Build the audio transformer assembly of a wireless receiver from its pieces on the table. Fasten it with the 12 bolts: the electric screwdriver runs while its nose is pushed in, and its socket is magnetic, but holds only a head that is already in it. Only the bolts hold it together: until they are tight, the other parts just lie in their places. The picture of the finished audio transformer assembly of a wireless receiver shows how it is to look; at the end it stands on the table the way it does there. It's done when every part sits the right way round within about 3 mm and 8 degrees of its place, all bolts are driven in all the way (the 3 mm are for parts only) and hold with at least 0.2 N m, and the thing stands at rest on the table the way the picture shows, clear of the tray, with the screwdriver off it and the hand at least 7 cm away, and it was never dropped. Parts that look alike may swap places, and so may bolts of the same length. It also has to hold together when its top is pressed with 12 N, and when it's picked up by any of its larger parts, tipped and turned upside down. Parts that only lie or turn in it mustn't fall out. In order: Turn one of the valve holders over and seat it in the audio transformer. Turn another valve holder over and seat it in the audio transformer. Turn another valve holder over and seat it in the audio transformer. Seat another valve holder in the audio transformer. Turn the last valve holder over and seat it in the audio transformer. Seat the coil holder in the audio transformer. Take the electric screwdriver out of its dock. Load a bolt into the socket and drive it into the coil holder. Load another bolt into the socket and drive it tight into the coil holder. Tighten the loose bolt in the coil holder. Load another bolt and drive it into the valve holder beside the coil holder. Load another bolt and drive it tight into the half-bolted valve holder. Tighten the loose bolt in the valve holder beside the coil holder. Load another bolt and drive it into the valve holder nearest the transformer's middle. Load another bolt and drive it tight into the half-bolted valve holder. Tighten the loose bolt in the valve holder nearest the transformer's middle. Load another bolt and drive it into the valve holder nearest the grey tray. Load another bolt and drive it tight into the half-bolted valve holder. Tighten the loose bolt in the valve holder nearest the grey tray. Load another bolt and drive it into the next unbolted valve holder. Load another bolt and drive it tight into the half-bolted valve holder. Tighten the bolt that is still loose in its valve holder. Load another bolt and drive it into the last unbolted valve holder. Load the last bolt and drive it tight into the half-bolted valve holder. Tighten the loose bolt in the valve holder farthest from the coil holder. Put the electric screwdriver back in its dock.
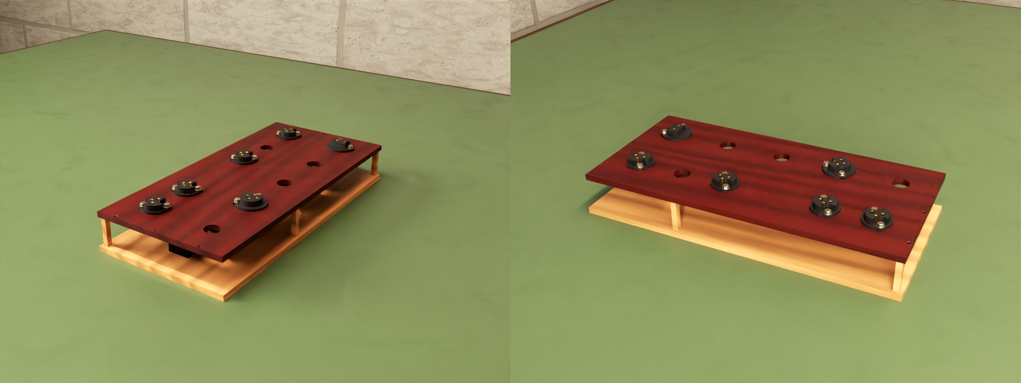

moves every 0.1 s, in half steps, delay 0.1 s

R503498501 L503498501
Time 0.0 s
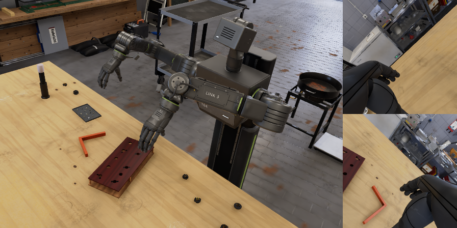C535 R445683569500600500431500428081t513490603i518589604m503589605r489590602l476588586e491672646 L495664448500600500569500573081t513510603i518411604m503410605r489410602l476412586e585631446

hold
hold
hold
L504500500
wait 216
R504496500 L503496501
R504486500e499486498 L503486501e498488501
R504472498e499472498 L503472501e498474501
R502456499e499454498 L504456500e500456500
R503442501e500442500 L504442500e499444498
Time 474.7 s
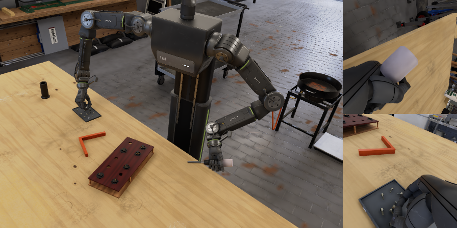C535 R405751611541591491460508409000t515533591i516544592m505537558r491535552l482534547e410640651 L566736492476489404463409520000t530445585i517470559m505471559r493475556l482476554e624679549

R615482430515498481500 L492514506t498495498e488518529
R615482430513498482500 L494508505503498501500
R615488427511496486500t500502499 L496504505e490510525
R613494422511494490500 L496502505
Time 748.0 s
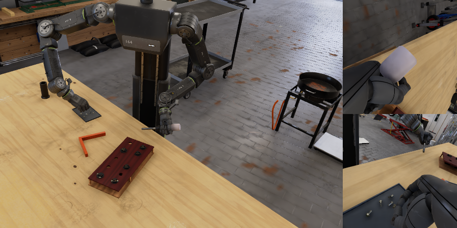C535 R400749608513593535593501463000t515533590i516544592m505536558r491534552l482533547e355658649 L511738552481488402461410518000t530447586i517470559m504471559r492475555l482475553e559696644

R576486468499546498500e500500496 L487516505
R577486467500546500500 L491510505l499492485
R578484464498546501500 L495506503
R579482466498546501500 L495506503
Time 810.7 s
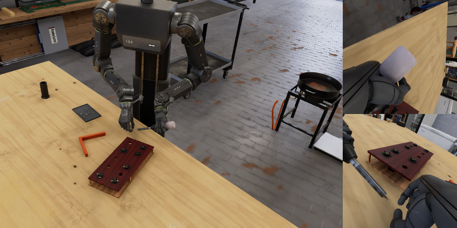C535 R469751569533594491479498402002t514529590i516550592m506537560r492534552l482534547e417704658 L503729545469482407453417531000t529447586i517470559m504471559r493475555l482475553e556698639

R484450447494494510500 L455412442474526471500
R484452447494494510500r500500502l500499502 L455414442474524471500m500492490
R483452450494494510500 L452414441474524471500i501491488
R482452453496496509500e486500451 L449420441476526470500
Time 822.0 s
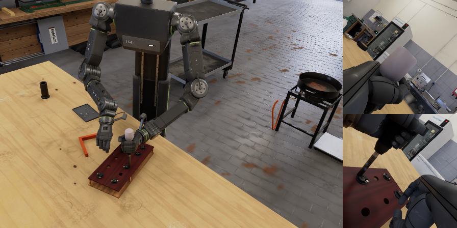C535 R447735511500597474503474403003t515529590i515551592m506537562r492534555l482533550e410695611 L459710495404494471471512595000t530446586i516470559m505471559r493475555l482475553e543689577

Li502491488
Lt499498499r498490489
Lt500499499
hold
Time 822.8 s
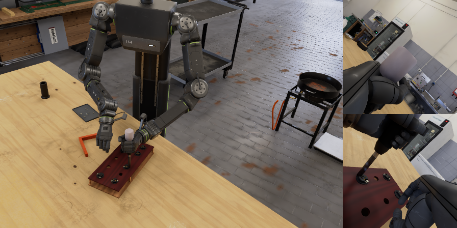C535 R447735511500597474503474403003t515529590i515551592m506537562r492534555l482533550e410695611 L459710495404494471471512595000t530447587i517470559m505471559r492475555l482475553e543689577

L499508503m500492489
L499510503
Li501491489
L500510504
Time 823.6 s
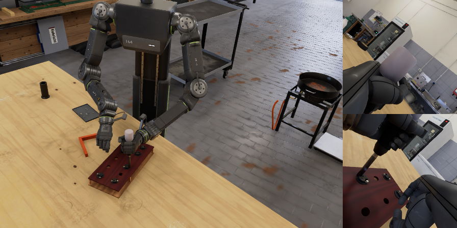C535 R447735511500597474503474403003t515529590i515551592m506537562r492534555l482533550e410695611 L459711495404495471471513595000t530447587i517470559m505471558r492475555l482475553e542689576

hold
Li500491488m499492490r499490488
hold
Lr499491488
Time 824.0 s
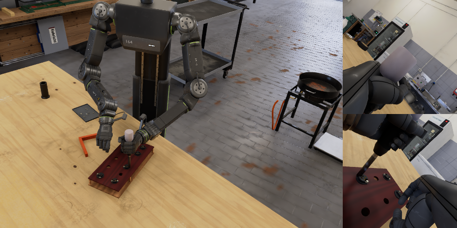C535 R447735511500597474503474403003t515529590i515551592m506537562r492534555l482533550e410695611 L459711495404495471471512595000t530447587i517469559m505471559r492474556l482475554e542689577

Lt499498499
Ll499492484
Lt498497498
hold
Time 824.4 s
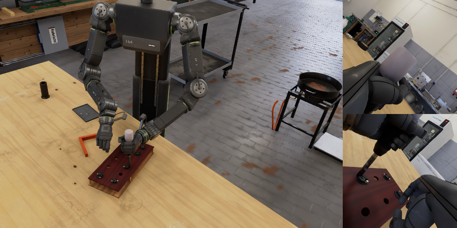C535 R447735511500597474503474403003t515529590i515551592m506537562r492534555l482533550e410695611 L459711495404495471471512595000t530447587i516470559m504471559r493475555l482475553e542689577

Li501491488m500492490
Lt499497498
hold
Lt499496498
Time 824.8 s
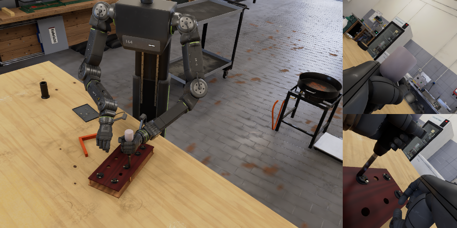C535 R447735511500597474503474403003t515529590i515551592m506537562r492534555l482533550e410695611 L459711495404495471471512595000t529446586i516470559m505471559r492475555l482475553e542689577

hold
Ll500492484
hold
Lt499496497
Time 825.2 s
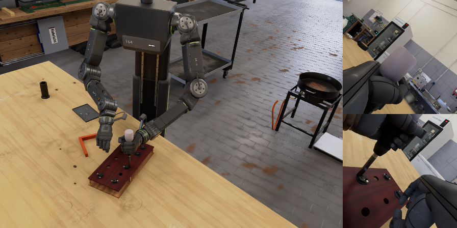C535 R447735511500597474503474403003t515529590i515551592m506537562r492534555l482533550e410695611 L459711495404495471471512595000t529446586i516470559m505471559r493475555l482475553e542689577

Li502491488
hold
Lt499497499
Lt499499500
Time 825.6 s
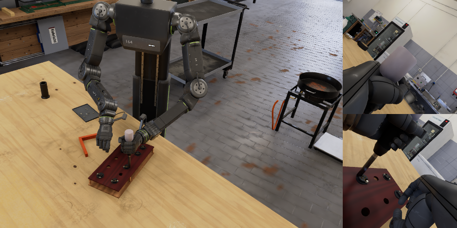C535 R447735511500597474503474403003t515529590i515551592m506537562r492534555l482533550e410695611 L459711495404495471471513595000t529446586i517470559m505471559r493475555l482475553e542689577

hold
hold
hold
Li501491488
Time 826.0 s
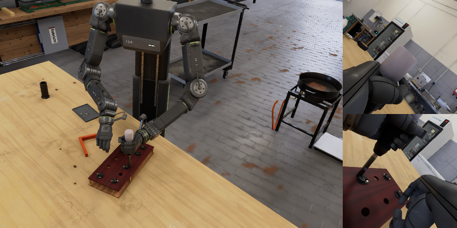C535 R447735511500597474503474403003t515529590i515551592m506537562r492534555l482533550e410695611 L459711495404495471471513595000t530447587i517470559m505471559r493475555l482475553e542689577

hold
hold
L502504504
L502502504
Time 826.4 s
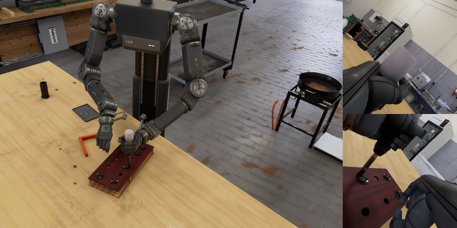C535 R447735511500597474503474403003t515529590i515551592m506537562r492534555l482533550e410695611 L459711495404495471471513595000t530447587i517470559m505471559r493475555l482475553e542689577

L504498503
L505496504
L505496504499498503500
L504496503498494501500
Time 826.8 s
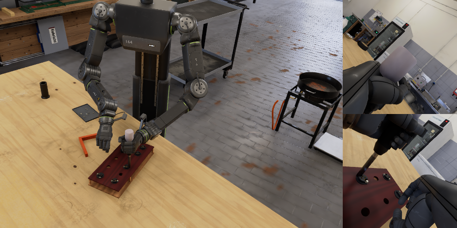C535 R447735511500597474503474403003t515529590i515551592m506537562r492534555l482533550e410695611 L459710495404495471471512595000t530447587i517470559m505471559r493475555l482475553e543689577

L503496501500492500500
L503494501500492500500
L503494501
L501492502i501491488
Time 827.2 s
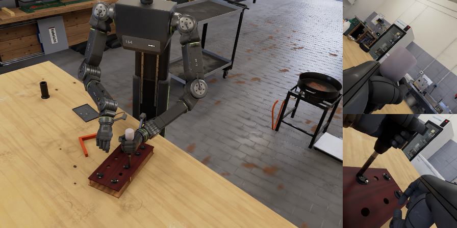C535 R447735511500597474503474403003t515529590i515551592m506537562r492534555l482533550e410695611 L459710495406494468467512594000t530447587i517470559m505471559r492475555l482475553e543690578

L499490503
hold
hold
hold
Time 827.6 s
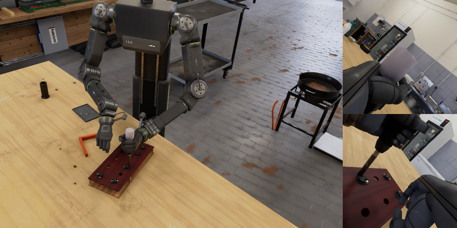C535 R447735511500597474503474403003t515529590i515551592m506537562r492534555l482533550e410695611 L460708495406493467466512593000t530447587i517470559m505471559r492475555l482475553e543691579

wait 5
Ll501491484
L501498502
L501496502
L501490502
L496488502
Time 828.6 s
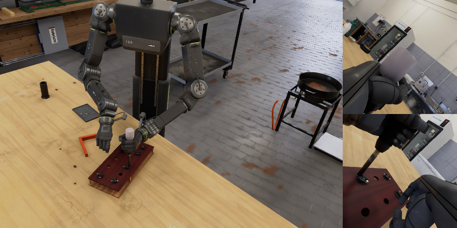C535 R447735511500597474503474403003t515529590i515551592m506537562r492534555l482533550e410695611 L460709495406493467466512593000t530447587i517470559m505471559r492475555l483475553e543691579

L487490502500502500500l500492484
L479492504500504500500
L472496503499506498500
L475498504501508497500
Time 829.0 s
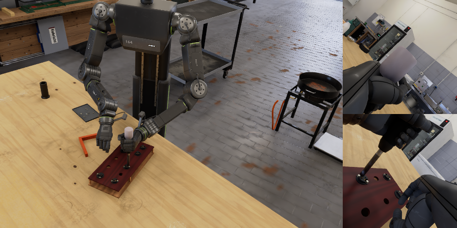C535 R447735511500597474503474403003t515529590i515551592m506537562r492534555l482533550e410695611 L458707495406493468467512594000t530447587i517470559m505471559r492475555l482475553e542690578

L479502504
L486502503l500492485
L492504502
L496506502
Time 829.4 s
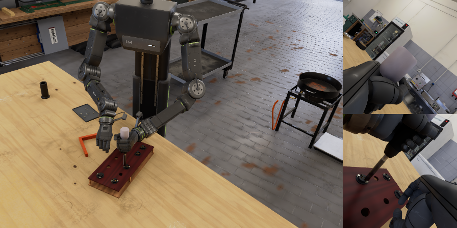C535 R447736510500597474503474403003t515529590i515551592m506537562r492534555l482533550e410695611 L454708495405494471470512595000t529447587i517470559m505471559r492475555l482475553e540690577

L497506504
L497506504
L496506502l499492485
hold
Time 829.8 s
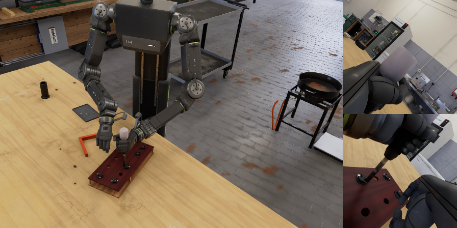C535 R447735511500597474503474403003t515529590i515551592m506537562r492534555l482533550e410695611 L454709495404494471470512595000t529447587i517470559m505471559r492475555l482475553e539690576

hold
hold
hold
hold
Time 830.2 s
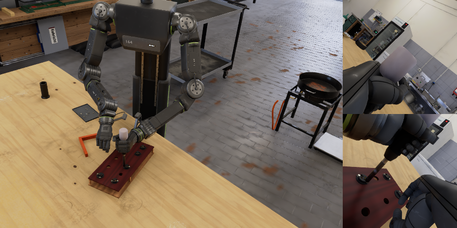C535 R447735511500597474503474403003t515529590i515551592m506537562r492534555l482533550e410695611 L453709495404495471471512595000t530447587i517470559m505471559r492475555l482475553e538689576

L500502504l500492485
L500504504i500491489
L498504505
hold
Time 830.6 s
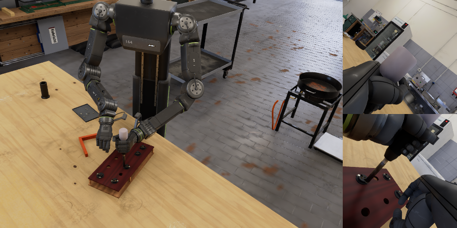C535 R447735511500597474503474403003t515529590i515551592m506537562r492534555l482533550e410695611 L453709495404495471471513595000t529447587i516470559m505471559r492475555l482475553e538689576

hold
hold
L502502504t499497498i501491488
hold
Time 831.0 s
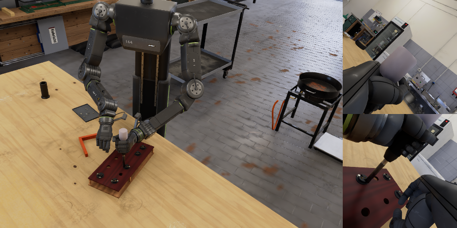C535 R447735511500597474503474403003t515529590i515551592m506537562r492534555l482533550e410695611 L453709495404495471471513595000t529447587i516470559m505471559r492475555l482475553e538690576

hold
L501502502t499497498
hold
Lt499496498
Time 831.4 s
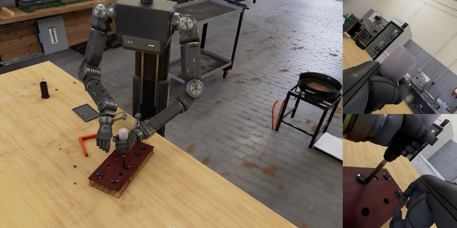C535 R447735511500597474503474403003t515529590i515551592m506537562r492534555l482533550e410695611 L453709495404495471471513595000t529446586i516470559m505471559r492475555l482475553e538689576

Li502491488
hold
Ll500491484
Lt499498499
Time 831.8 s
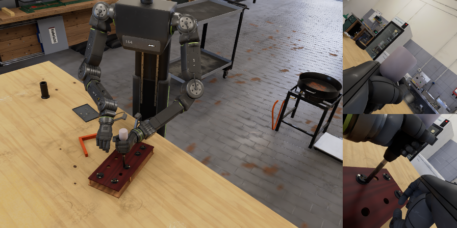C535 R447735511500597474503474403003t515529590i515551592m506537562r492534555l482533550e410695611 L453710495404495471471512595000t529446586i517470559m505471559r492475555l482475553e538689576

Lt499499499
hold
hold
Lm499491490
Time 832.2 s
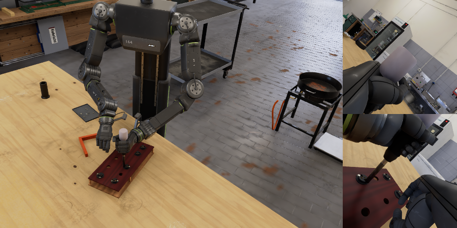C535 R447735511500597474503474403003t515529590i515551592m506537562r492534555l482533550e410695611 L453710495404495471471512595000t530447586i517470559m505471559r493475555l482475553e538689576

hold
hold
hold
L499504503
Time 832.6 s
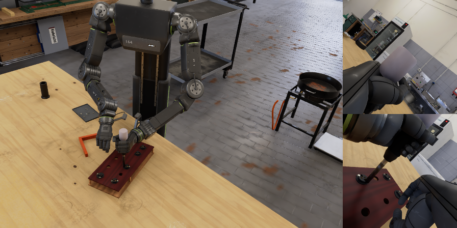C535 R447735511500597474503474403003t515529590i515551592m506537562r492534555l482533550e410695611 L453710495404495471471512595000t530447586i517470559m504471559r492475555l482475553e538689576

L499506503
L499508503i501491488
L499508503
L499510503
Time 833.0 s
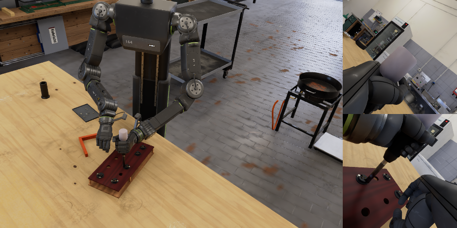C535 R447735511500597474503474403003t515529590i515551592m506537562r492534555l482533550e410695611 L453710495404495471471512595000t530447586i517470559m504471559r492475555l482475553e538689576

hold
L500508504
hold
Ll500492485
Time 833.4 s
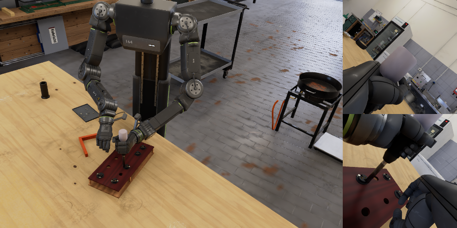C535 R447735511500597474503474403003t515529590i515551592m506537562r492534555l482533550e410695611 L453710495404495471471513595000t530447586i517470559m504471559r493475555l482475553e537689576

hold
Lm500492490
Li500491489
hold
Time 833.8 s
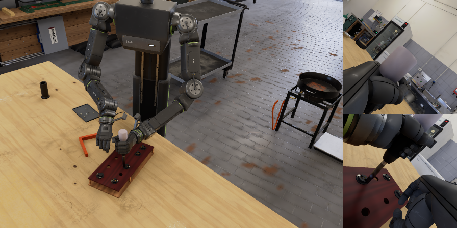C535 R447735511500597474503474403003t515529590i515551592m506537562r492534555l482533550e410695611 L453711495404496471471513595000t530447586i517470559m504471559r493475555l482475553e537689576

hold
hold
Lt499498499l499492485
Lt499497499
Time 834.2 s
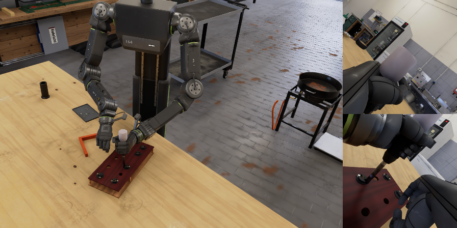C535 R447735511500597474503474403003t515529590i515551592m506537562r492534555l482533550e410695611 L453711495404496471471513595000t529447586i516470559m505471559r493475555l482475553e537689576

Li501491488
Lm500492490
Lt499497498
Ll500492484
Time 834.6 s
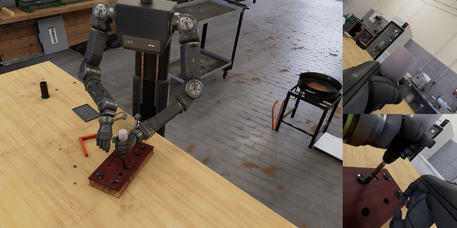C535 R447735511500597474503474403003t515529590i515551592m506537562r492534555l482533550e410695611 L453711495404495471470513595000t529446587i516469559m505471559r492475556l482475553e537689576

Lt499496497
hold
hold
Li502491488
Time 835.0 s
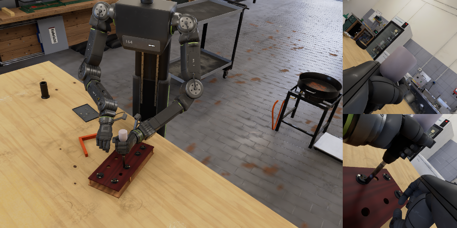C535 R447735511500597474503474403003t515529590i515551592m506537562r492534555l482533550e410695611 L453711495404496471471513595000t529446586i516469559m505471559r492475556l482475553e537689576

Lt499496498
Lt499497498
Lt499499499
hold
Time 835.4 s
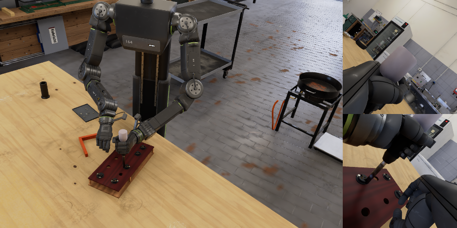C535 R447735511500597474503474403003t515529590i515551592m506537562r492534555l482533550e410695611 L453711495404495471471513595000t530446586i517469559m505471559r493475556l482475553e537689576

Lt499499500
Li501491488
hold
hold
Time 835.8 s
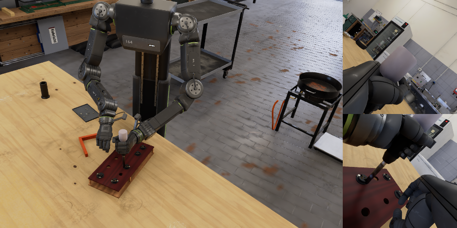C535 R447735511500597474503474403003t515529590i515551592m506537562r492534555l482533550e410695611 L453711495404495471471513595000t530447586i517470559m505471559r493475556l482475553e537689576

hold
hold
hold
hold
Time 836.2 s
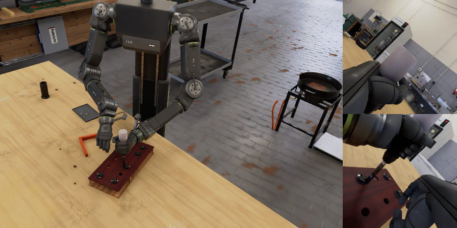C535 R447735511500597474503474403003t515529590i515551592m506537562r492534555l482533550e410695611 L453711495404495471471513595000t530447587i517470559m505471559r493475556l482475553e537689576

L502502504
L502500504
L505496504m499492489
L505494504
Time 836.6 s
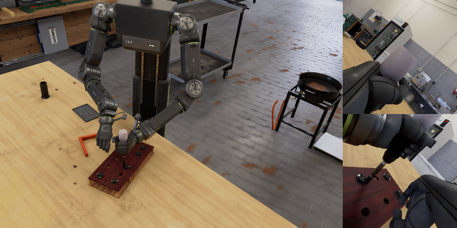C535 R447735511500597474503474403003t515529590i515551592m506537562r492534555l482533550e410695611 L453711495404495471471513595000t530447587i517470559m505471559r493475556l482475553e537689576

L504494503499496503500
L504494500501492502500
L504494500501492502500
L504492503501494502500
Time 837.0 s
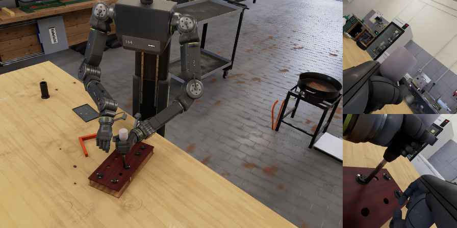C535 R447735511500597474503474403003t515529590i515551592m506537562r492534555l482533550e410695611 L453710495405495469469512594000t530447587i517470559m504471559r492475555l482475553e538690577

L502492504500496500500i501491488
L502490504
hold
hold
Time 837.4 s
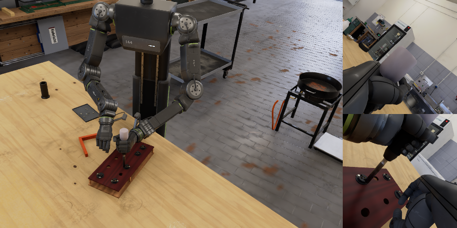C535 R447735510500597474503474403003t515529590i515551592m506537562r492534555l482533550e410695611 L454709494406493467466512593000t530447587i517470559m504471559r492475555l482475553e538691578

hold
Lm500492490
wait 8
Ll501491484
Lm500491490
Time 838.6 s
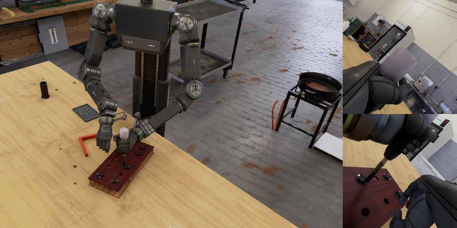C535 R447736511500597474503474403003t515529590i515551592m506537562r492534555l482533550e410695611 L454709494406494467466512593000t530447587i517470559m504471559r492475555l482475553e538691578

hold
hold
Ll500492484
hold
hold
hold
Ll500492484
hold
hold
Ll499492484
hold
hold
Lr500490488
hold
hold
Ll500492484
hold
Lr499490488
hold
Lr498490489
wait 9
Ll501491484
hold
hold
hold
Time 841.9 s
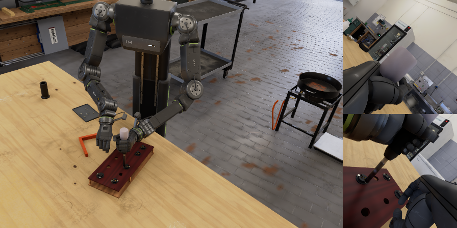C535 R447736511500597474503474403003t515529590i515551592m506537562r492534555l482533550e410695611 L454709494406494467466512593000t530447587i517470559m505471559r492475555l482475553e538691578

Ll500492484
Lr499491488
hold
hold
Ll500492484
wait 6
Lm499491491
Ll499492484
hold
hold
Lr499490489l500492484
R495502512499502498500 L501492502
R490508523501506497500e489506514 L501486502m500492490
R480516544502512495500 L502478504
R471524562504518491500 L503470505501498502500
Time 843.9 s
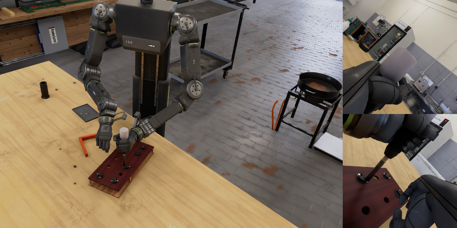C535 R447736512501597474502474403003t515529590i515551592m506537562r492534555l482533550e409695612 L454708494406494467466512593000t530447587i517470559m504471559r493475556l482475553e538691578

R465530576504524491500 L511470512505496506500
R458534585506526490500 L523476522509494513500
R459534591506528490500 L537488537513490520500
R459532591506528490500 L549496551519486528500
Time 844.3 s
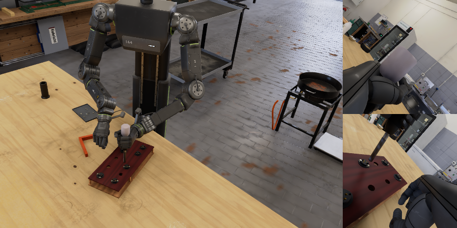C535 R442740521502597476491477403003t515529590i515551592m506537562r492534555l482533550e407700623 L455704495407492465464509593000t530447587i517470559m504471559r493475555l482475553e540693582

R461526594506526490500 L555502559522484534500
R461520599504524491500e481506591 L558504560524484537500
R460514602503524489500 L557506558524482537500
R460508602503522492500 L557506558524482537500
